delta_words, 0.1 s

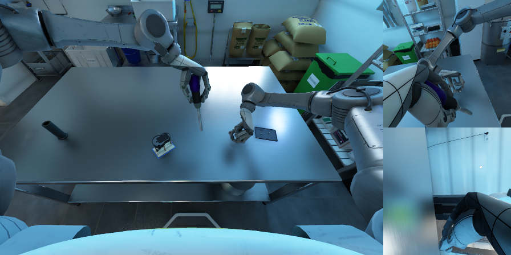R 187 558 360, -67 68 -30, 33 -9 -94, 0, tips 19 45 122, 20 57 122, 7 48 68, -11 47 60. L 15 332 383, 7 93 -36, -95 -5 -31, 20, tips 16 -34 132, 27 -71 134, 7 -70 133, -12 -46 60. Base. Head 0 52. Camera 652, 0 79 61, 100 0 0

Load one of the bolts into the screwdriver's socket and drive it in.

R left 41 up 11 near 17 tipnear 7 cw 3 tipleft 6t500506498i501496498m500500500r500499500 L up 1 close 14t492472488i497516494m499511495r500500500 B500500500
